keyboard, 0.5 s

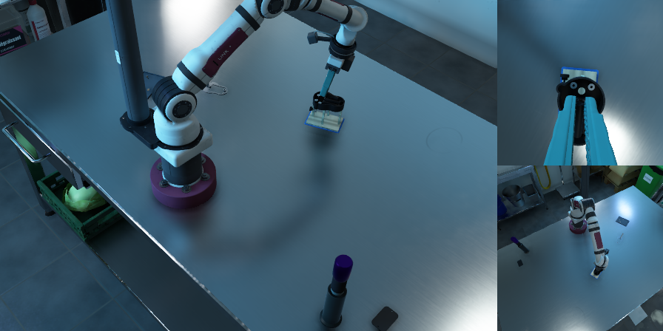R 223 989 1227, -18 98 6, 37 1 93, 9. Camera 1102, 1 73 69, 100 -1 0

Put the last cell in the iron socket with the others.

> d3 f12 w1 i1 l1 x2
